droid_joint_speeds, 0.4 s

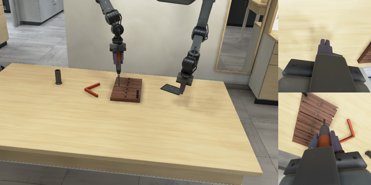R joints 63 42 -88 89 -61 -20 77, 502 -206 228, 15 13 -98, 80 -60 4, 34. L joints 13 -4 8 69 -9 -89 8, 474 226 107, -13 -11 -99, 9 -99 10, 2. Torso joints 635. Base. Camera 1960 490 893, -82 -30 -48, -37 93 6

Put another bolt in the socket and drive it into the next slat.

[-0.16, 0.00, 0.03, 0.57, 0.34, -0.45, 0.32, 1.00, 0.35, 0.00, 0.17, -0.39, 0.75, 0.06, 0.84, 1.00, 0.002, 0.000, 0.000, 0.000]
